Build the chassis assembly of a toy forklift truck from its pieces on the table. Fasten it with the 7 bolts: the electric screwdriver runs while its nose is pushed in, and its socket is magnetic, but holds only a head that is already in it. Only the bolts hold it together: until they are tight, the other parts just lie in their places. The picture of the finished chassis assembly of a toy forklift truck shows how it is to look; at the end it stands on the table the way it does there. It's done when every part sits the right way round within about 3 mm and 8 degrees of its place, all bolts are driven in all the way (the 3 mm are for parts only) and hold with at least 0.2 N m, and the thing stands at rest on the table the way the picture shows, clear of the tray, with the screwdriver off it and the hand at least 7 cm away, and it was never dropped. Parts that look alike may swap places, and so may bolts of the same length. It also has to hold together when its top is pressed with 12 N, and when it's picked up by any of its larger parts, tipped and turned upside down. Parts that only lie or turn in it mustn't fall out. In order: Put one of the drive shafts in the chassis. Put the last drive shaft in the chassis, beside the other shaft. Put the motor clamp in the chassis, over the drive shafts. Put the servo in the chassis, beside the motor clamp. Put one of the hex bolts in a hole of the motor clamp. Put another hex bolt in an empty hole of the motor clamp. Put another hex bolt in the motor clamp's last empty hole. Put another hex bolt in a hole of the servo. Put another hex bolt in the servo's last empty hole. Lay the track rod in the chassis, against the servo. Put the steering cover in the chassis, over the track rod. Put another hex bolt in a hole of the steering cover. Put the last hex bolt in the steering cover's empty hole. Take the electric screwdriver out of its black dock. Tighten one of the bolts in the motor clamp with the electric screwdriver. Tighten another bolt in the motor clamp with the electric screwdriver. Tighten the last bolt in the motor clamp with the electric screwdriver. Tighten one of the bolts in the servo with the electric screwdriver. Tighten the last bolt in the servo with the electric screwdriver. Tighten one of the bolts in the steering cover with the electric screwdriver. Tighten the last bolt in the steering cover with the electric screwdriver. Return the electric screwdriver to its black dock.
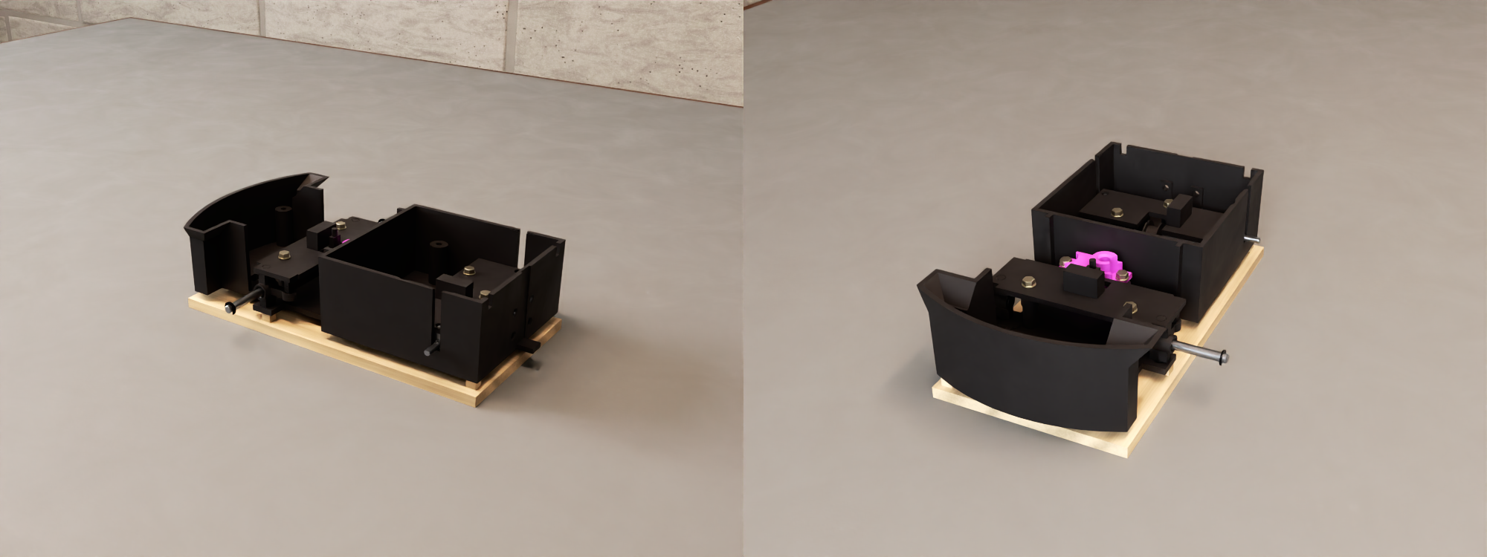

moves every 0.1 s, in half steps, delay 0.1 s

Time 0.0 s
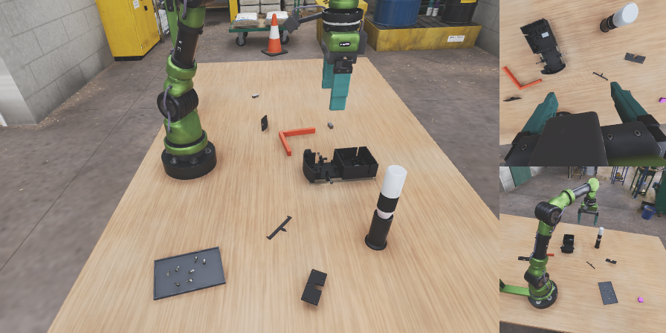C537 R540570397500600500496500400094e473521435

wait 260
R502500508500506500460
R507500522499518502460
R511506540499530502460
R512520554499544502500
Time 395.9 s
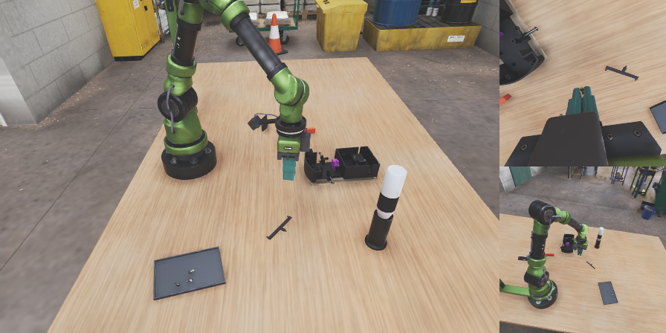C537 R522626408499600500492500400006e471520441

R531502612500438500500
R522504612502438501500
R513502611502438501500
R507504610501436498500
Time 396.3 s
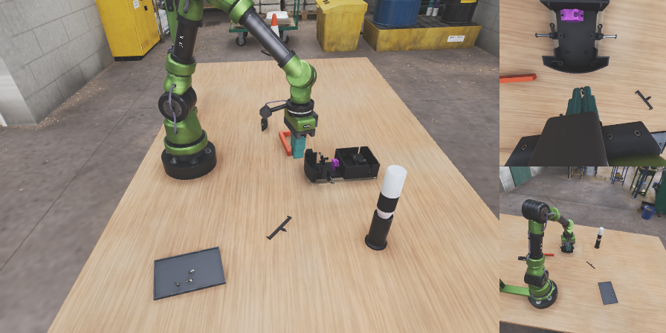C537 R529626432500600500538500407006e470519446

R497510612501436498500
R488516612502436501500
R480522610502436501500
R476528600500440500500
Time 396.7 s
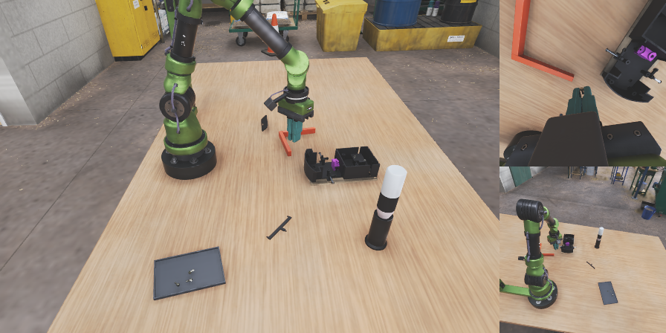C537 R528628453500600500572500431006e470519450

R477538581500448500500
R481542560500460500500
R488538535502478501500
R495528513503492499500
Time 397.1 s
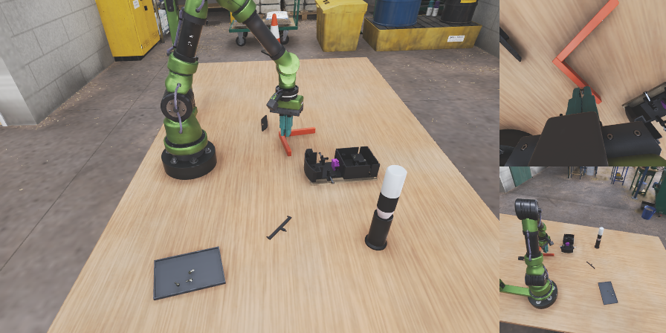C537 R523637472500600500594500466006e476521455

R499514502
R501504498500500500500
hold
hold
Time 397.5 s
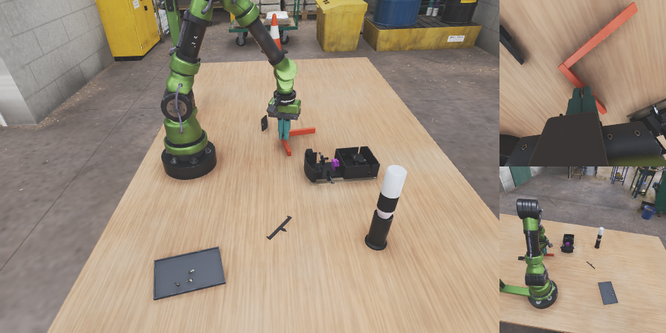C537 R523640472500600500595500468006e477522455

R500500500
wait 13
R498504499
R497508496
R499508497
R501506498500500500516
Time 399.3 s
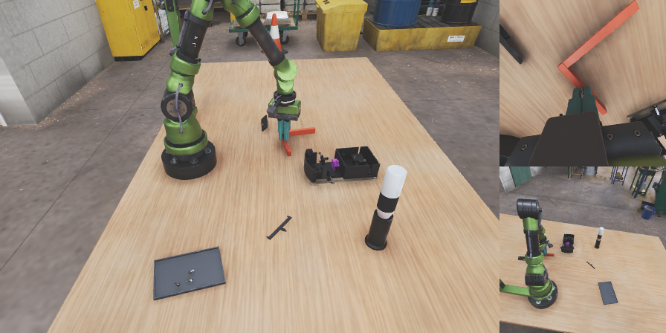C537 R522640472500600500595500467006e477522455

hold
R500502500
hold
hold
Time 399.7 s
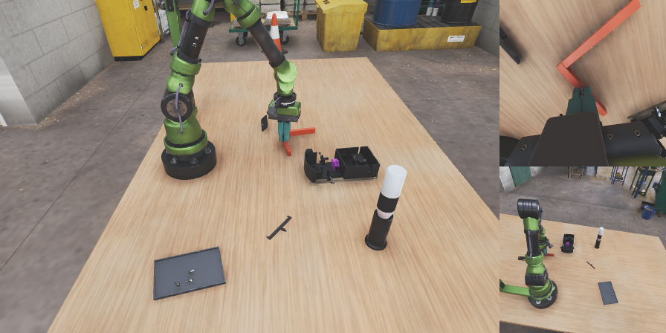C537 R523641472500600500595500467008e478522455

hold
hold
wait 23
R500498500492500502500
R500496500476502507500
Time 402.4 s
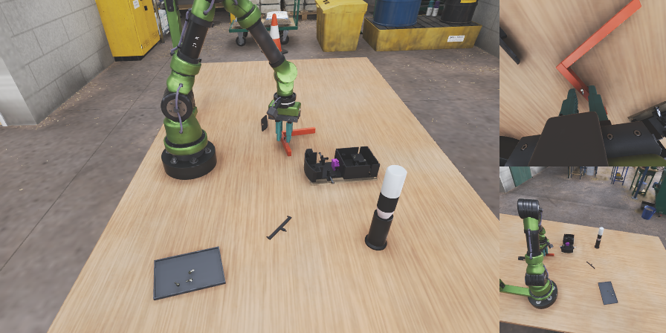C537 R522641472499600498595500467022e478522455

R500494500460502515500
R500492500447502519500
R502492501440502520500
R501490503434500521500e546558593
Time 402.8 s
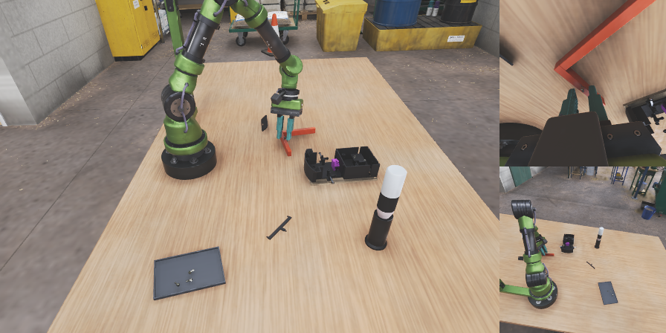C537 R523640472488594469594500466022e483526464

R500490504430500524500
R502492505430500526500
R502496505431500527500
R501498507435500524500
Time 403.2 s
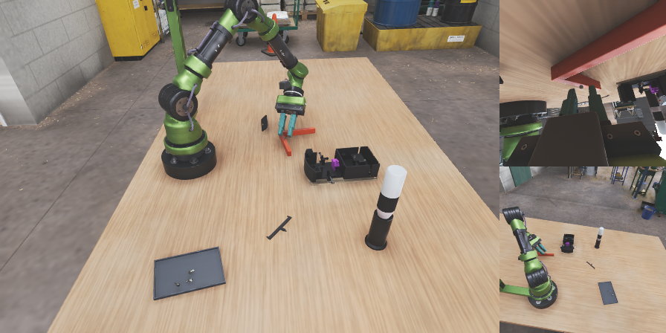C537 R523638473473559424594500466022e494547489

R501498507441500521500
R499500506449500518500
R498502504463500514500
R498502499
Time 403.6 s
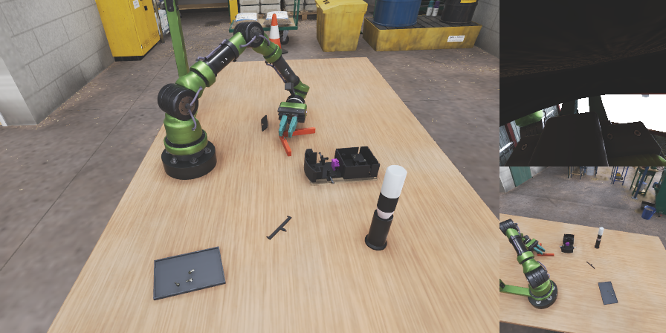C537 R523638474468526409594499466022e496563501

R499502497
R497502496
R497502496
hold
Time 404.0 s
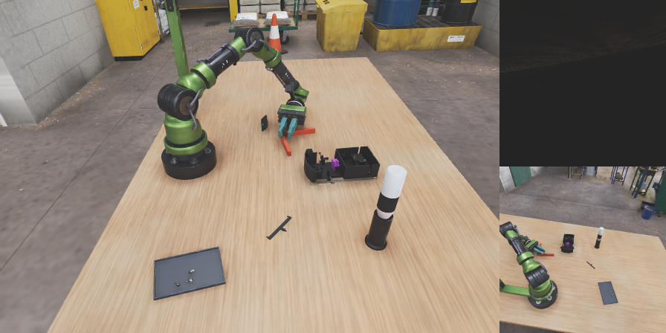C537 R523638474467521408594500466022e496567503

hold
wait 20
R499500497
hold
R498500499
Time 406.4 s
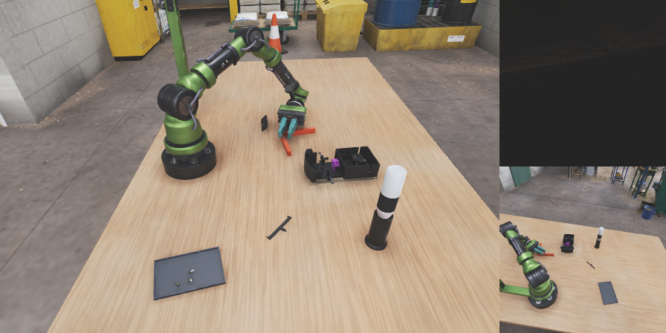C537 R523638473467522408594500466022e497567503

hold
R498500499
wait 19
R504500502
R506500501
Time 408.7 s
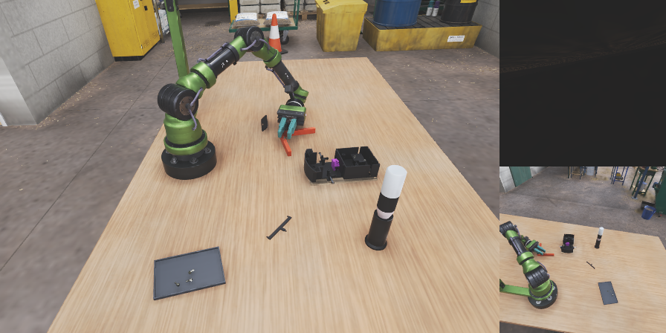C537 R523638473467522408594500466022e497567503

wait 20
R500500500500500500478
hold
hold
hold
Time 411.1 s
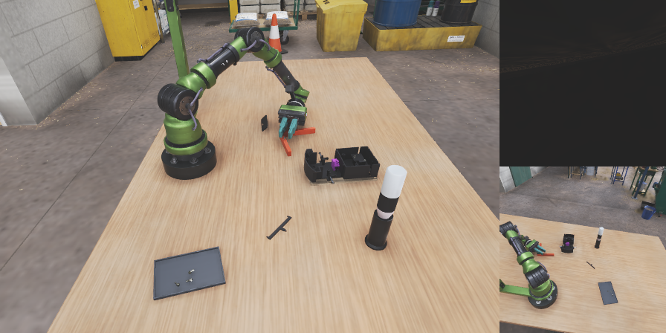C537 R523638473467521408594500466017e497567503

hold
hold
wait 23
R500498500
R500492500
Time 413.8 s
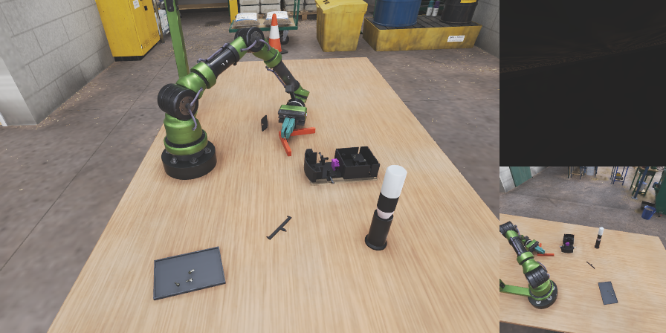C537 R523638473467521408594500466005e497567503

R502484496
R504476493502502496500
R510470485508504486500
R521470468519506469500
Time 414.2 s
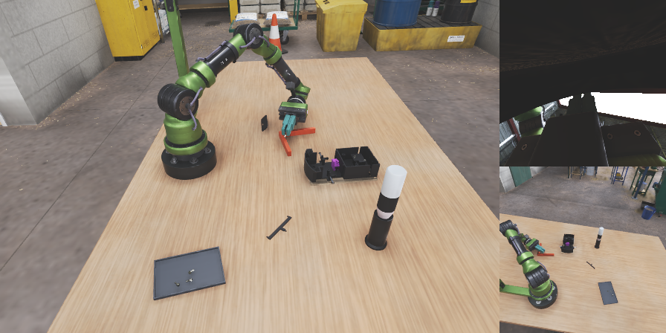C537 R524633472467525409594496465005e496562501

R534472453528510456500
R541474445535514448500
R545478442538518446500
R545482445540524447500
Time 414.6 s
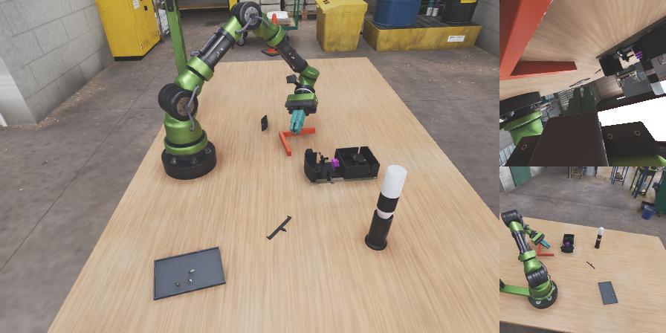C537 R533628460473557422584474452005e494543485

R547484446541528449500
R548488444542530452500
R548492444544532456500
R548496449545534458500
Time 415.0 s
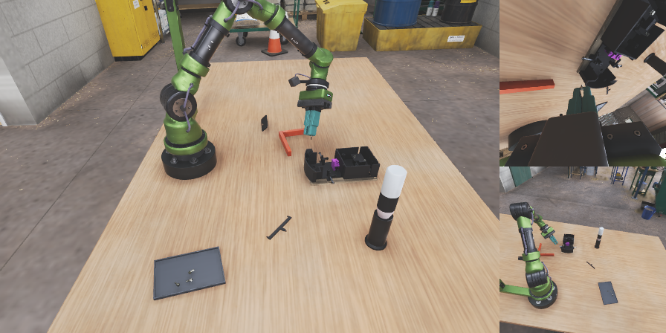C537 R543625449484585450559467426005e489531467

R547498450545536463500
R547502450545536467500
R541510456539532473500
R527524471527522483500
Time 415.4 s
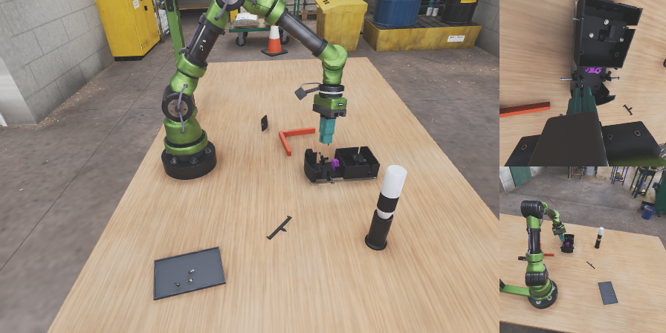C537 R552626438498598482530483406005e488528454

R513534484516512491500
R504536493
R501526498
R500512500
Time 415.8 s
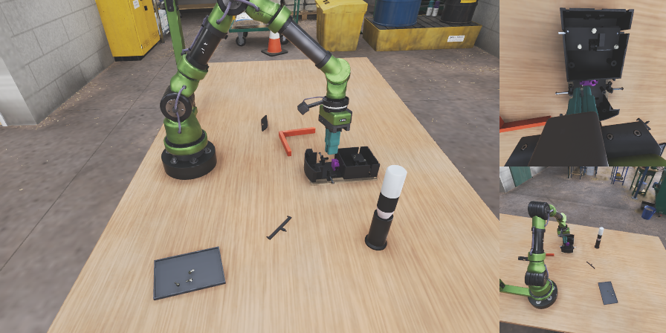C537 R554633436501599489524489404005e491530451

hold
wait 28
R500502500
R500504500
R500508500
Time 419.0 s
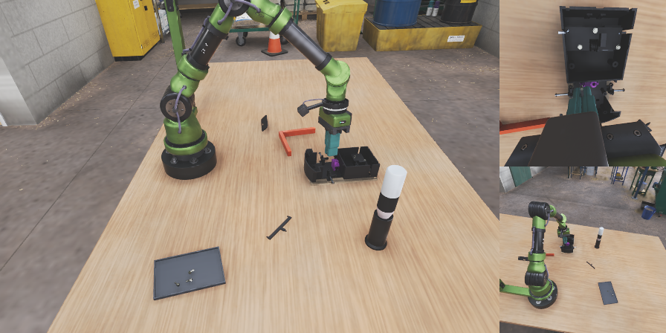C537 R554633436501599489524489404005e491530451

R500508500
R500506500
R500504500
R500504500
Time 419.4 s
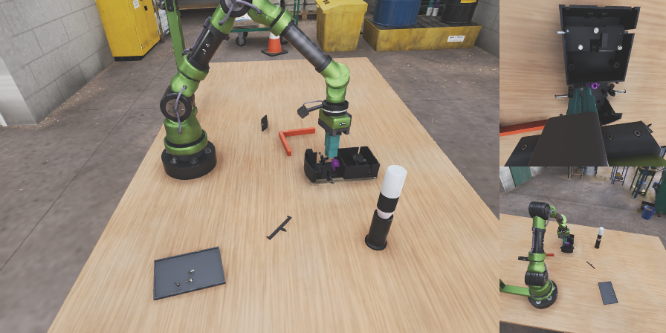C537 R554635436501599489524489404005e492530451

R499504502
R499504502
R500504500
hold
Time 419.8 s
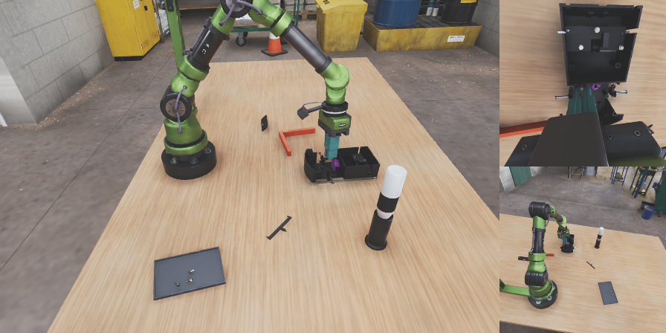C537 R554635436501599489524489404005e492530451

hold
hold
hold
hold
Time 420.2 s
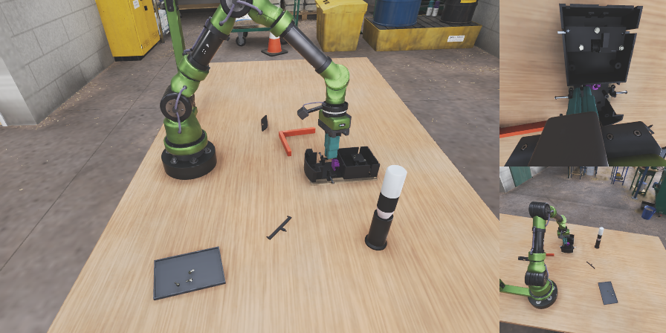C537 R554635436501599489524489404005e492530451

hold
hold
hold
hold
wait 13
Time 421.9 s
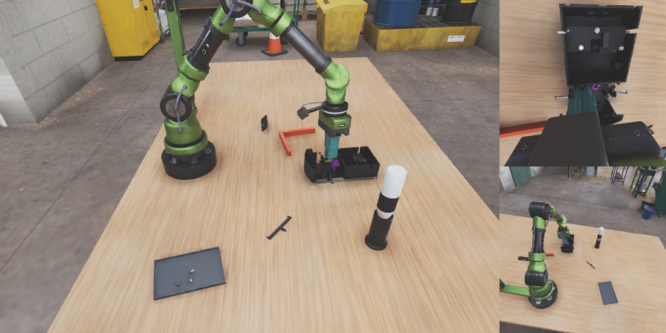C537 R554635436501599489524489404005e492530451

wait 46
R499502497
hold
hold
hold
hold
hold
hold
hold
hold
hold
hold
hold
hold
hold
hold
hold
hold
hold
hold
hold
hold
hold
hold
hold
hold
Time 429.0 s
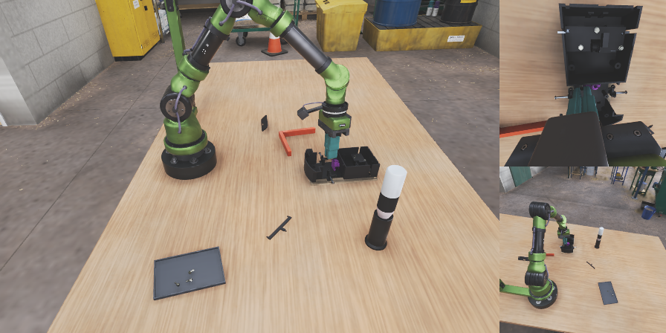C537 R554635436501599489524489404005e492530451

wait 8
R501502498
hold
hold
R503502499
hold
hold
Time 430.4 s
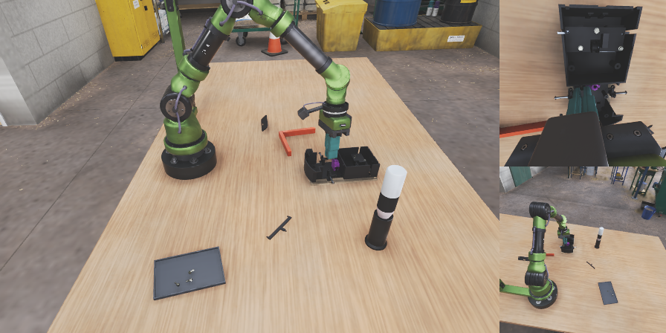C537 R554636436501599489524489404005e493531451

hold
R500500500
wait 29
R498502499500500500515
R498502499500500500504
hold
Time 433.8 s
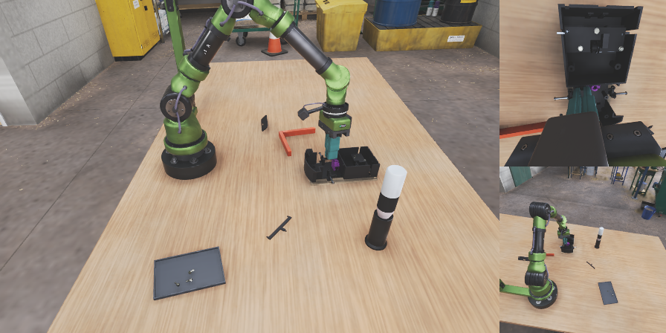C537 R554636436501599489524489404005e493531451

hold
hold
hold
hold
hold
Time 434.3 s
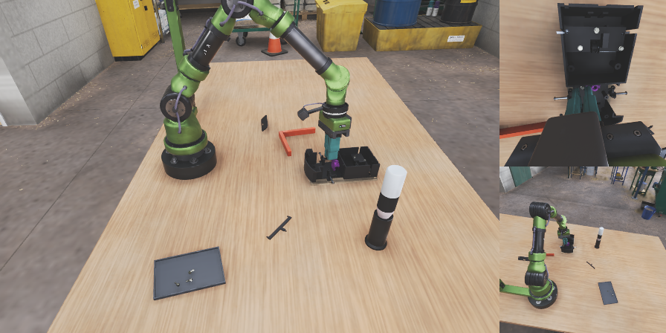C537 R554636436501599489524489404008e493531451

hold
hold
hold
hold
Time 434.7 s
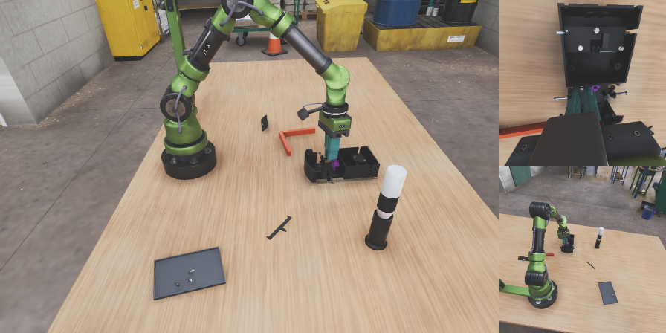C537 R554636436501599489524489404008e493531451

hold
hold
hold
hold
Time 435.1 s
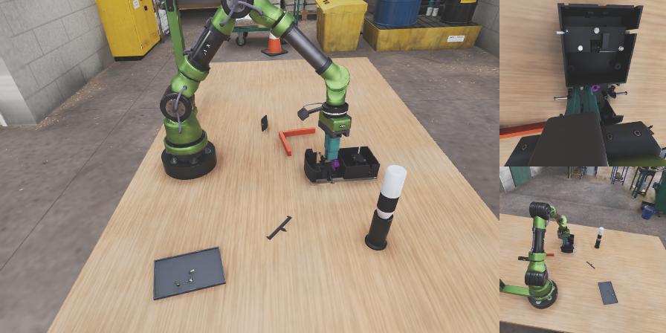C537 R554636436501599489524489404008e493531451

hold
hold
hold
hold
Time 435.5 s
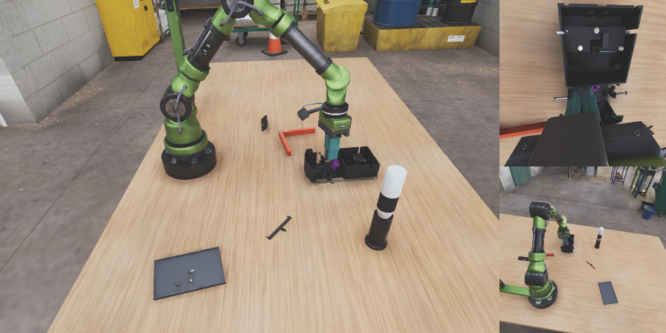C537 R554636436501599489524489404008e493531451

hold
hold
hold
hold
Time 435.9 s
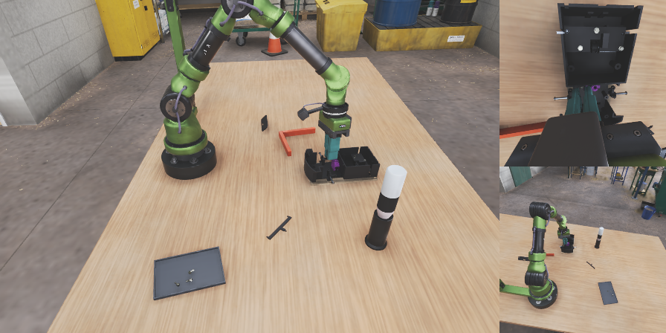C537 R554636436501599489524489404008e493531451

hold
hold
hold
hold
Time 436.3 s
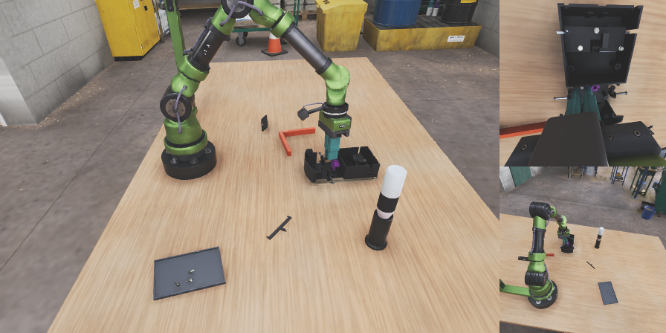C537 R554636436501599489524489404008e493531451

hold
hold
hold
hold
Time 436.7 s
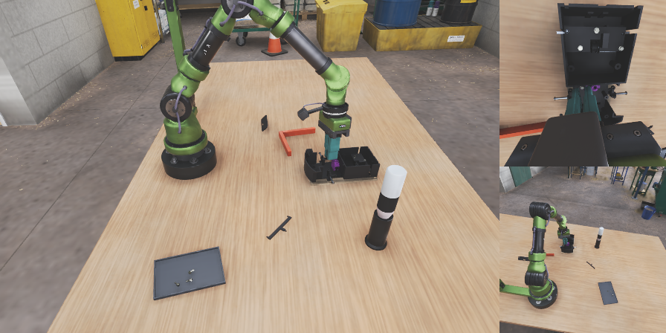C537 R554636436501599489524489404008e493531451

hold
hold
hold
hold
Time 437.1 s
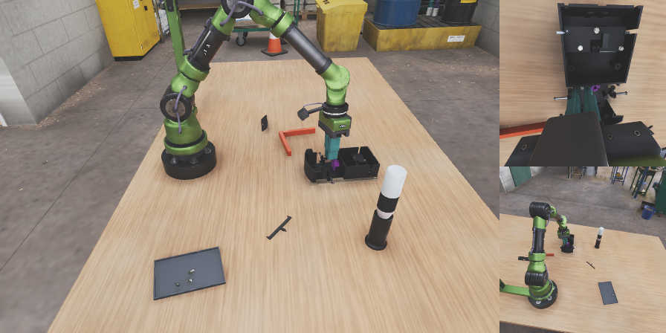C537 R554636436501599489524489404008e493531451

hold
hold
hold
hold
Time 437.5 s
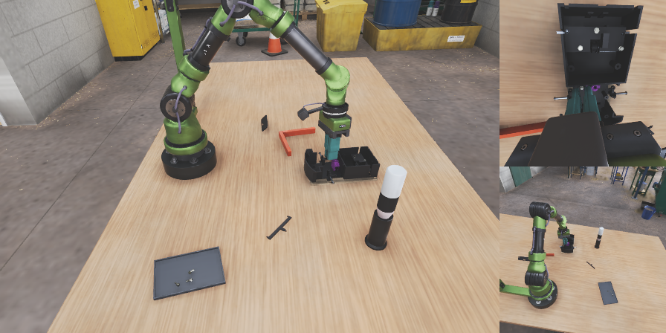C537 R554636436501599489524489404008e493531451

hold
hold
hold
hold
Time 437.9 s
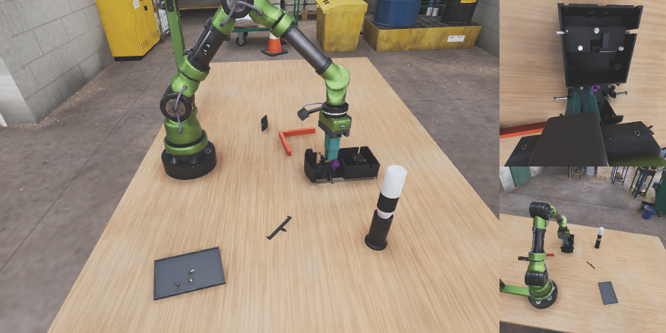C537 R554636436501599489524489404008e493531451

hold
hold
hold
hold
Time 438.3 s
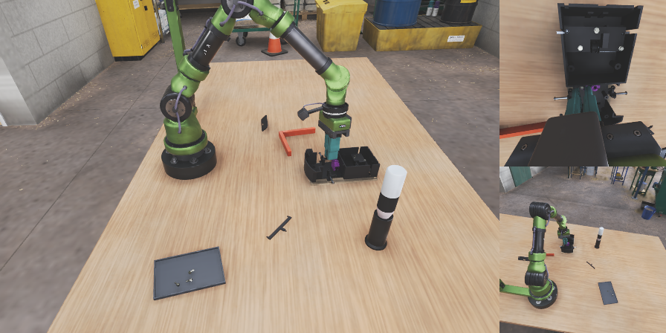C537 R554636436501599489524489404008e493531451

hold
hold
hold
hold
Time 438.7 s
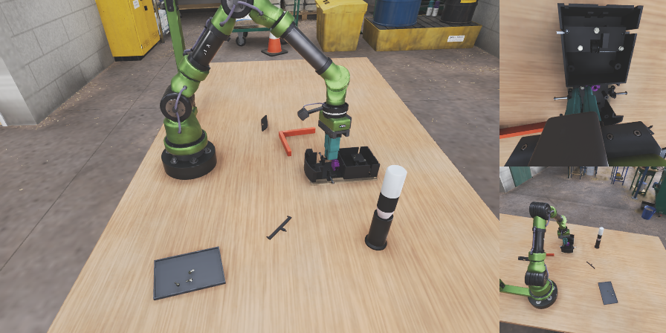C537 R554636436501599489524489404008e493531451

hold
hold
hold
hold
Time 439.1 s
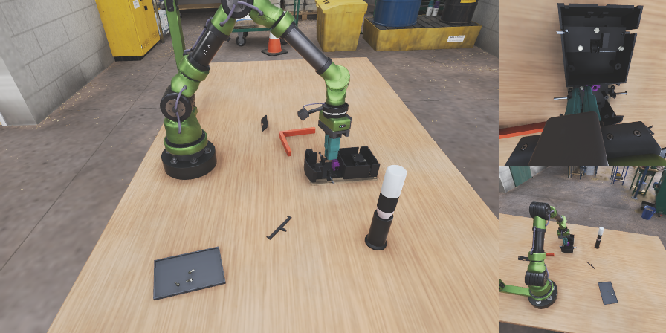C537 R554636436501599489524489404008e493531451

hold
hold
hold
hold
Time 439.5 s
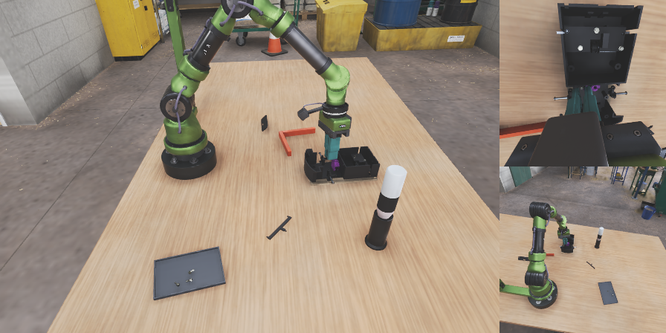C537 R554636436501599489524489404008e493531451

hold
hold
hold
hold
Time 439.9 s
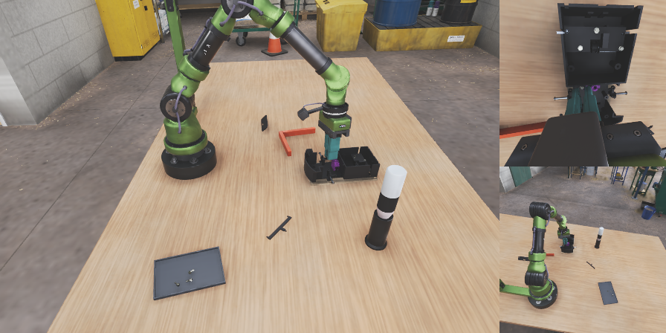C537 R554636436501599489524489404008e493531451

hold
hold
hold
hold
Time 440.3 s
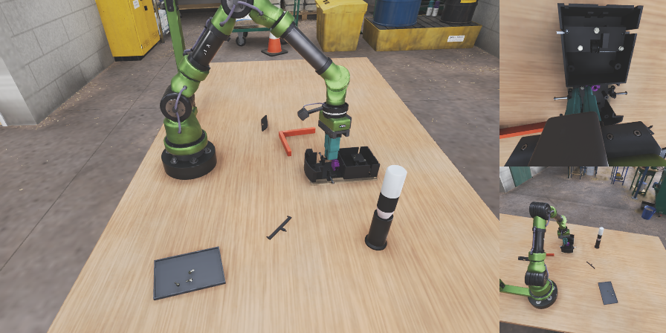C537 R554636436501599489524489404008e493531451

hold
hold
hold
hold
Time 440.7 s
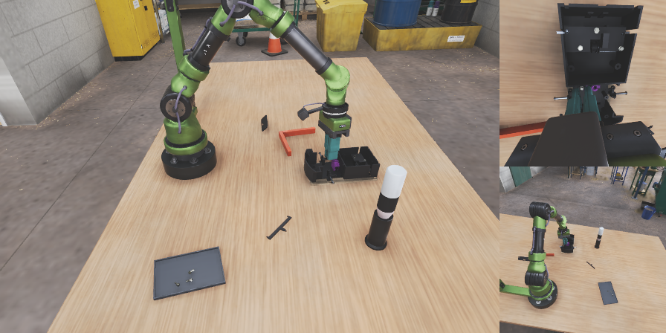C537 R554636436501599489524489404008e493531451

hold
hold
hold
hold
